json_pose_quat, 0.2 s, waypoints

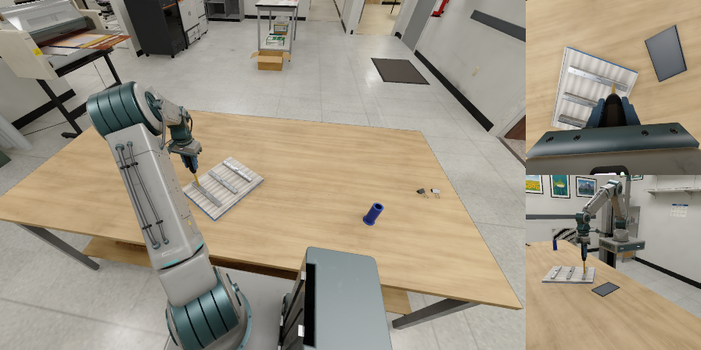R 340 -499 171, 0 3 -100, 99 -12 -1, 29. Base. Head -80 47. Camera -62 71 785, 12 -67 -73, -98 -17 0
{"arm": {"position": [0.340, -0.499, 0.171], "rotation": [0.011, -0.749, -0.662, -0.008], "gripper": 0.029}, "base": [0.000, 0.000, 0.000], "head": [-1.395, 0.816]}

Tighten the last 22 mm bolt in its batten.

{"arm": {"gripper": 0.019}}
